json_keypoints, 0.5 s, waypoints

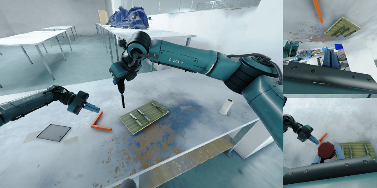R 550 47 1088, 50 40 -77, 63 -78 0, 30. L 549 179 920, -13 -85 -51, 80 -39 45, 2. Base. Camera 117 -9 1311, 82 -8 -57, -10 -99 0
{"right": {"points": [489.5, -1.6, 1180.2, 534.0, 66.2, 1088.3, 565.2, 27.7, 1088.4]}, "left": {"points": [565.3, 281.5, 980.2, 558.0, 174.9, 924.4, 540.6, 183.4, 914.7]}, "base": [0.0, 0.0, 0.000]}

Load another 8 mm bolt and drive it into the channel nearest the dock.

{"right": {"points": [489.2, -1.7, 1180.2, 542.8, 55.0, 1088.4, 556.1, 38.7, 1088.5]}, "left": {"points": [552.2, 198.4, 915.9, 549.1, 78.5, 905.6, 529.0, 80.9, 903.6]}}
